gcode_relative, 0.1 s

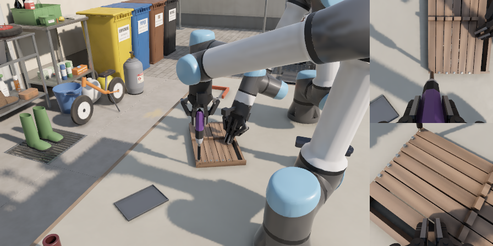R 323 -18 813, 22 38 -90, 87 -50 0, 9. L 392 146 961, 2 0 -100, -89 -45 -2, 29. Camera 72 1046 1454, 34 -82 -47, -93 -38 -2

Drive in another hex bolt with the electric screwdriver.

T1 G91 G1 X0.0 Y0.0 Z0.0 A0.0 B0.0 C0.0 S9.5
T2 G91 G1 X0.0 Y0.0 Z-0.9 A0.0 B0.0 C0.0 S18.3
